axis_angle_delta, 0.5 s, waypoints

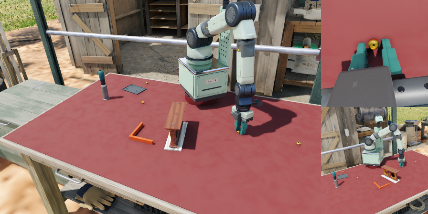R -28 399 13, 0 0 -100, 23 -97 0, 26. Camera 602 1270 760, -22 -84 -50, -95 29 -7

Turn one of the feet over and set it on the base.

position: 0.0 0.0 0.0; gripper: 2.2
